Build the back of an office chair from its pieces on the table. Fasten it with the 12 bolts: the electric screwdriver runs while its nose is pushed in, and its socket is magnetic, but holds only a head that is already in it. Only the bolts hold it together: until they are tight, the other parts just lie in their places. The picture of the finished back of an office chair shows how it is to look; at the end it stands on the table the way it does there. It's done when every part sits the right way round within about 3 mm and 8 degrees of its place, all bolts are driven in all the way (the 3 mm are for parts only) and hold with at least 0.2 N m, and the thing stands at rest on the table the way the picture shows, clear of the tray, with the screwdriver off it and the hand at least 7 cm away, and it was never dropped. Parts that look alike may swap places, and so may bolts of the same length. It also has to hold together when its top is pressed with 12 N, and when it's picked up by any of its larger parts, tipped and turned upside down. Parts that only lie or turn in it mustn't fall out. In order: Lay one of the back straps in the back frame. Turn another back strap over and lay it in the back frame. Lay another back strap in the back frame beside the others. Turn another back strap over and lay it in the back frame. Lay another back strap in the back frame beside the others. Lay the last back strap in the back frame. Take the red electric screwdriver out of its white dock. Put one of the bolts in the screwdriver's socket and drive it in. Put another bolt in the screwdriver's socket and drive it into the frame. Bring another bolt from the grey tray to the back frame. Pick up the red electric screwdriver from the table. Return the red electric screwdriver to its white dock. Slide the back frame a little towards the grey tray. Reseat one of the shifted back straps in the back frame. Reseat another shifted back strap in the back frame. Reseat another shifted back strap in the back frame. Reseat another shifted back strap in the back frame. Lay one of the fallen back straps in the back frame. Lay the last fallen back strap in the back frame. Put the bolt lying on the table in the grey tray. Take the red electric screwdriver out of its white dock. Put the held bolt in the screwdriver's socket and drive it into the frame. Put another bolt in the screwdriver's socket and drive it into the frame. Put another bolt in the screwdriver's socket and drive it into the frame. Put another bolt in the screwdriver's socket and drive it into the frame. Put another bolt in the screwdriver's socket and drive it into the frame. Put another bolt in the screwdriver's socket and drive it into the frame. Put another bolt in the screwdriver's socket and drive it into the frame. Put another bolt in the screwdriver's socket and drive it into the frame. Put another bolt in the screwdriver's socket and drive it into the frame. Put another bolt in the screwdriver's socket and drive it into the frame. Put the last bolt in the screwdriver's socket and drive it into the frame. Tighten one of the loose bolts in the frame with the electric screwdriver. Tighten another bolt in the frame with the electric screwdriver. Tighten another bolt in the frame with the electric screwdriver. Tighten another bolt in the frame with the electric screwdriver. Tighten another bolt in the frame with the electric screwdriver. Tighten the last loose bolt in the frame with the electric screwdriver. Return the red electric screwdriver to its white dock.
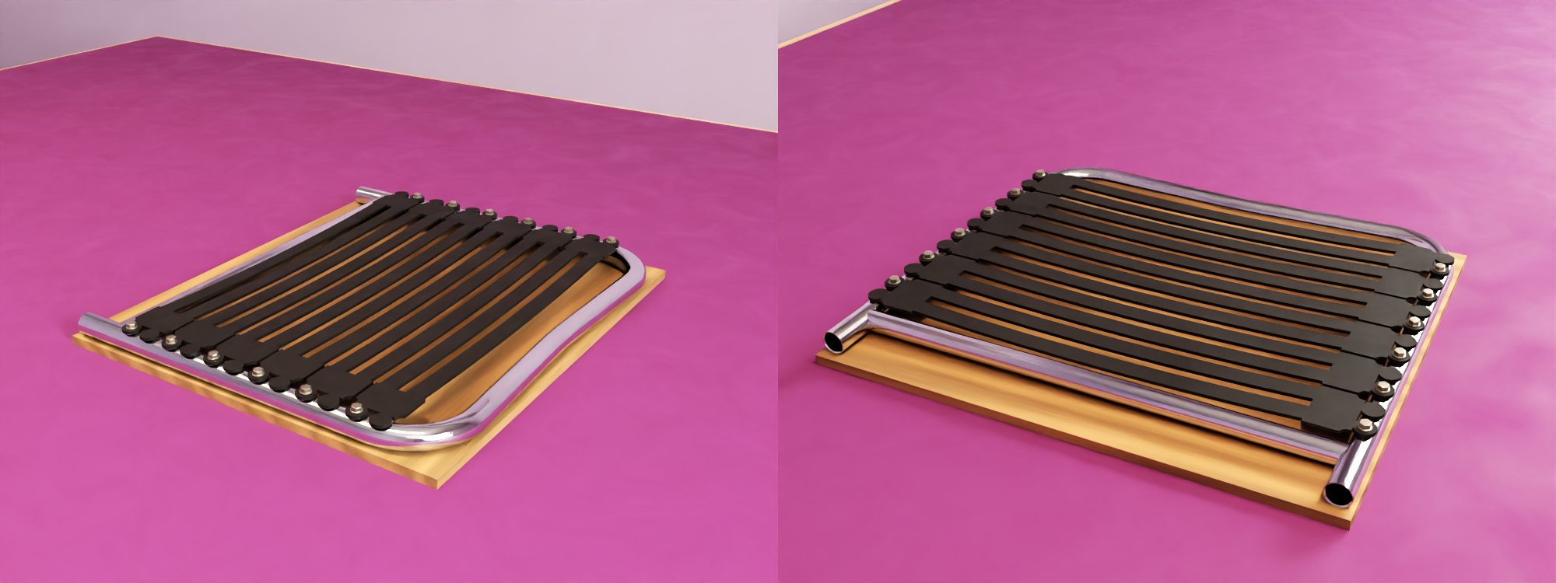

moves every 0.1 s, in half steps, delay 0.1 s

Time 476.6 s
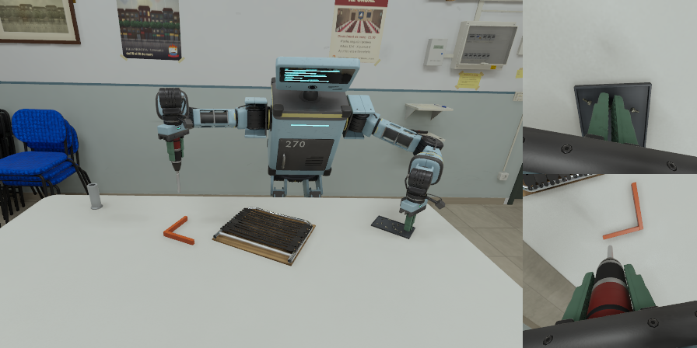C522 R428596511501600500456501410037e419574581 L652663503500600501421501439006e692600569

L500508498
hold
hold
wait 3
L500502500500500500505
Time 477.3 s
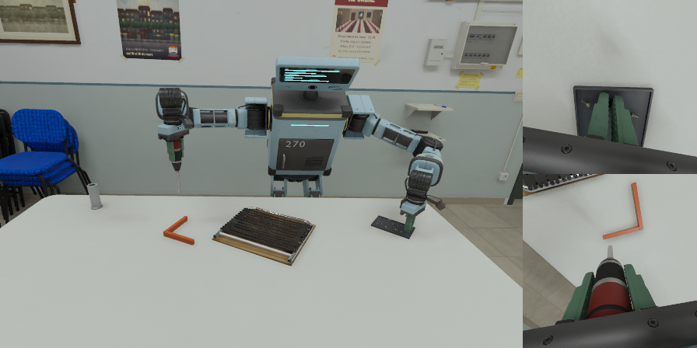C522 R428596511501600500456501410037e419574581 L652664503500600501424501435006e691600569

hold
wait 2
L500500502
L498496502
L494488504500500500503
